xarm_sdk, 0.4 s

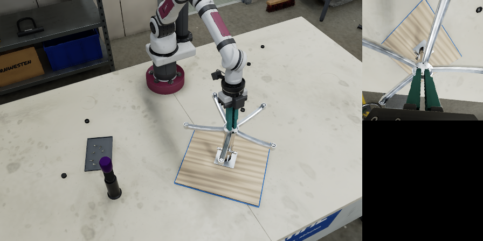R 482 28 192, 16 0 -99, -3 100 0, 7. Camera 1041 -421 1014, -59 28 -75, 43 90 0
arm.set_servo_cartesian([481.7, 27.7, 191.6, -179.9, 9.1, -178.5])
arm.set_gripper_position(71)

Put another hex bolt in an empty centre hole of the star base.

arm.set_servo_cartesian([470.5, 9.6, 225.5, -177.4, 6.3, -175.0])
arm.set_gripper_position(89)
